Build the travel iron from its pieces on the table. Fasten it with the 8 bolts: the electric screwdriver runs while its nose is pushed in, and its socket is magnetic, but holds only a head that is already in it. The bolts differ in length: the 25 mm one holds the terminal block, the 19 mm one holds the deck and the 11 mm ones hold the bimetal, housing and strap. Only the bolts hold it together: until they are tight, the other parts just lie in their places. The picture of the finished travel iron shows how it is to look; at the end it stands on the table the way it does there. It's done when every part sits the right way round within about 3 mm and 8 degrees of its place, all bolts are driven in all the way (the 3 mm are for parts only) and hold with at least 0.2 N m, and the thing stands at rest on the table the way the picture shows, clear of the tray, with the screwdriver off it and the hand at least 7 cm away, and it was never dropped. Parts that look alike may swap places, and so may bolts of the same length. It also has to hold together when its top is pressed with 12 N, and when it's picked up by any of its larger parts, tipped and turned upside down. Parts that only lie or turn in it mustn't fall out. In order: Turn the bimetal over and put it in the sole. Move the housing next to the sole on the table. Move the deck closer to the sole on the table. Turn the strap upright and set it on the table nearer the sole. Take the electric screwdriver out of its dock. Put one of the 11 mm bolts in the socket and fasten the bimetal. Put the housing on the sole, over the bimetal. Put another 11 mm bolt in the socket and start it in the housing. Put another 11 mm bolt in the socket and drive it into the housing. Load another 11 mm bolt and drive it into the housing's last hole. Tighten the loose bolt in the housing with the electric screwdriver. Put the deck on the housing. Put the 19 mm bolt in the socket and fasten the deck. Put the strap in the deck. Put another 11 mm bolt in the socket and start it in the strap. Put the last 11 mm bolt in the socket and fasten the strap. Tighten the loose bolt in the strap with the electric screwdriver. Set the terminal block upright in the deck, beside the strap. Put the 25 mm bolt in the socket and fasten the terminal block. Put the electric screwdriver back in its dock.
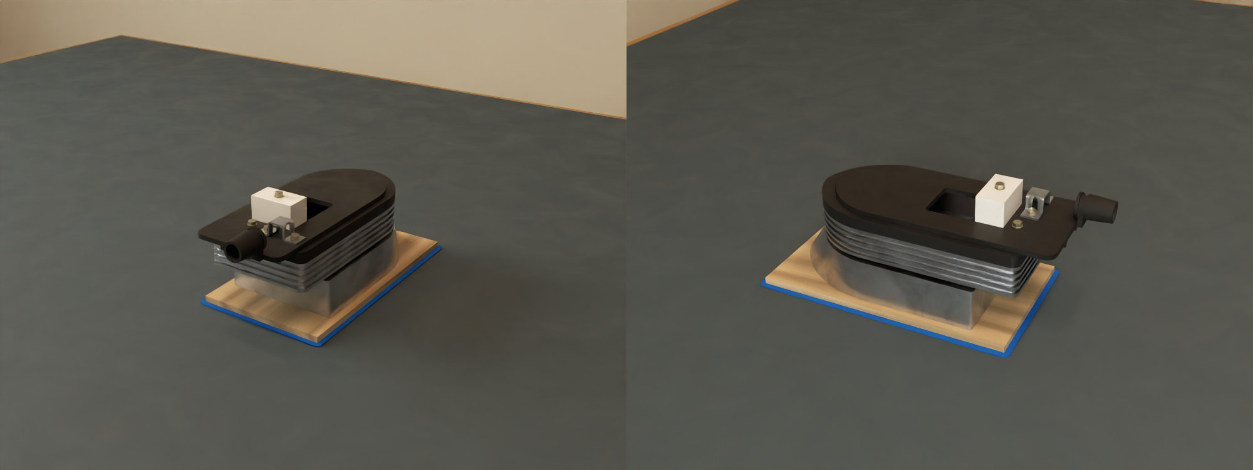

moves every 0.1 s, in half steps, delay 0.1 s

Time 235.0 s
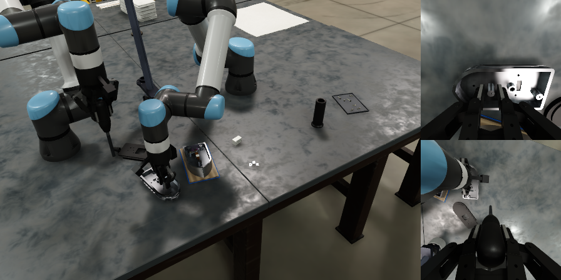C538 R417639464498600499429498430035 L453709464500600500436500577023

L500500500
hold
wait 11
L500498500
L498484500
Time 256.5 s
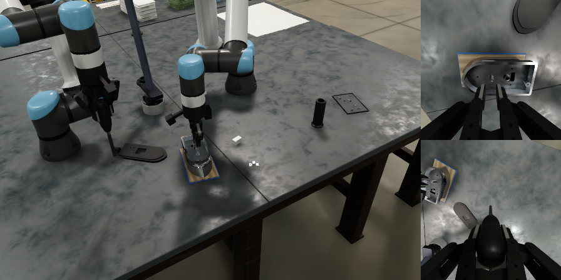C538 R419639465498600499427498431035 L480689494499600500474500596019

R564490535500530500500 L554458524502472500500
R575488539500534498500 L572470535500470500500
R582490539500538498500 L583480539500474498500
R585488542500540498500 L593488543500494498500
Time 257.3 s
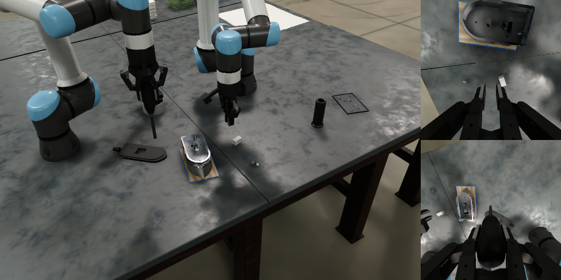C538 R451634481498600499403498476035 L511678509498600500466500594019

R585486540500538498500 L580502536500560498500
R585486540500538498500 L576504537500560498500
R588488538500540498500 L576502537500560498500
R590488538500540498500 L580500536500560498500
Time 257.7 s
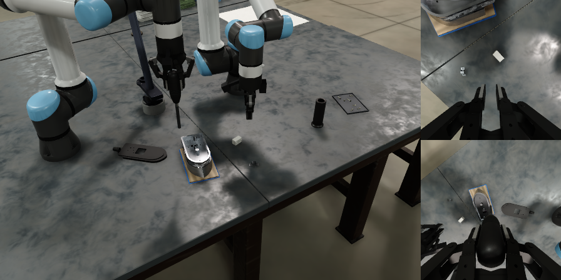C538 R470631490498600500400498506035 L528678517499600499510501599019

R592486539502538498500 L582500535500560498500
R591486541502538498500 L582498537500560498500
R585488540500538498500 L582498539502560498500
R576490535500534500500 L583496541502560498500
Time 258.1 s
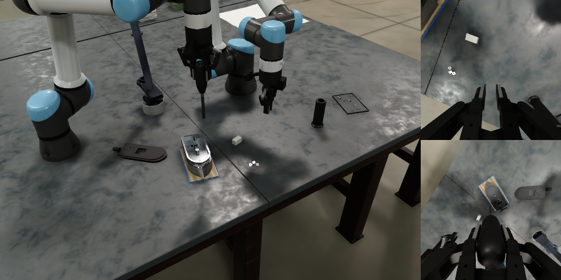C538 R490629499498600501406498535035 L546678525499600499553502585019

R561494530500528500500 L581498541500558498500
R545496520500520498500 L580500536500558498500
R532496513500514498500 L582504537500560498500
R517496506 L582502539500560498500
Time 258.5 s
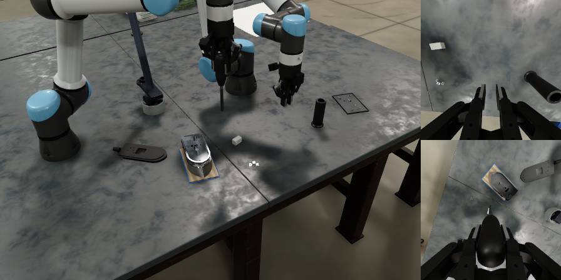C538 R504627505499600500416499555035 L564678533499600499585501553019

R504496501500502500500 L580500538502558498500
L582502539502558498500
L585504540500560498500
L583502539500560498500
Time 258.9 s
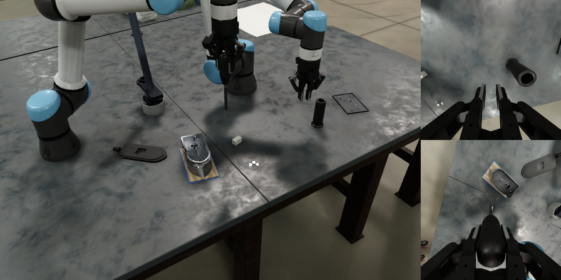C538 R506627506499600501418499557035 L582678542499600500599501511019

L578500538500558498500
L580502536500558498500
L582504535500558498500
L582504537502560500500
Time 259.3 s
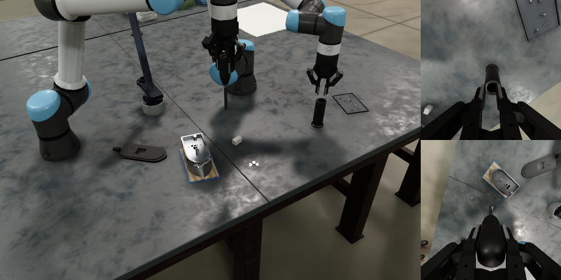C538 R506627506499600501418499557035 L600678550499600499594501466019

L582502537500560498500
L578510536500558498500
L576522535500558498481
L580538536500556498500
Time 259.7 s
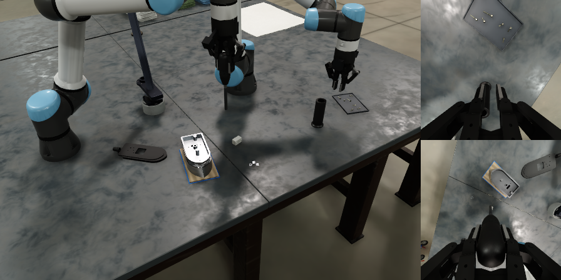C538 R506627506499600501418499557035 L620681559499600500565501424018

L580550536500554498500
L579558532500550498500
L574564529500546498508
L551564520500534498500
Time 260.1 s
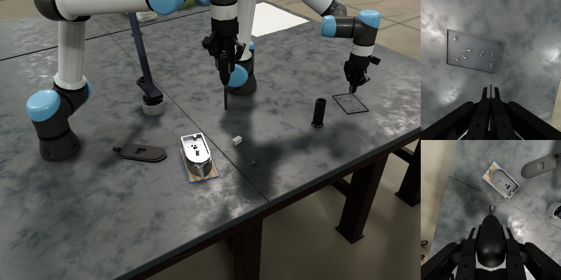C538 R506627506499600501418499557035 L635690566499600500534500406000

L528558510500520498500
L511550505
L502540500500502498500
L500522498
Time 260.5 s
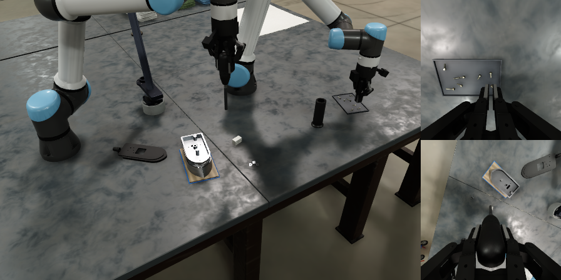C538 R506627506499600501418499557035 L643704570499600500518500402006

hold
L498500500
hold
hold
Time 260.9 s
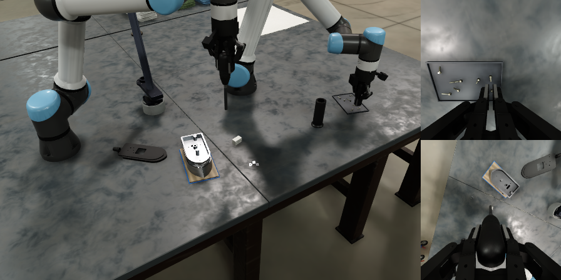C538 R506627506499600501418499557035 L643706570500600500517500402006

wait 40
L500502500
L500512502498498500500
L498520502
L498518502500498500500
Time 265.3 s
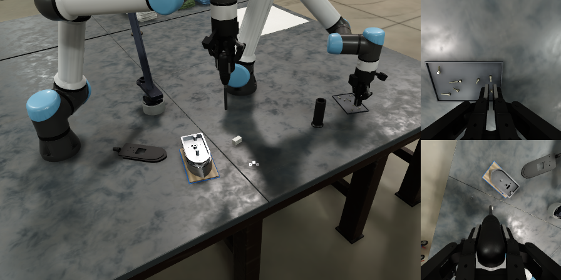C538 R506627506499600501418499557035 L643707570500600500518500402006

L500510500
L502510500
L504510501
L506506501
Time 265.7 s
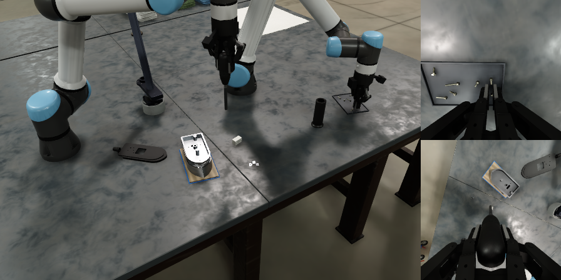C538 R506627506499600501418499557035 L643710570500600500519500402006

L506500501
L506500501
L506502501
L503504503
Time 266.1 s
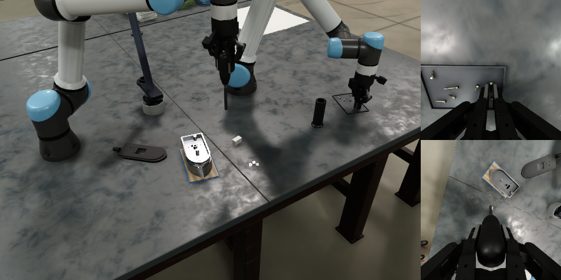C538 R506627506499600501418499557035 L644711570500600500519500402006

L500504502
L500504500
L500502500
L500502500500500500495
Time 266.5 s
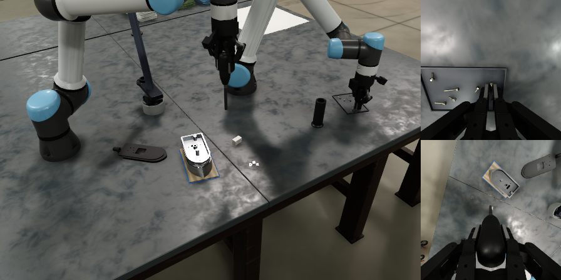C538 R506627506499600501418499557035 L644711570500600500519500402006

hold
hold
hold
hold
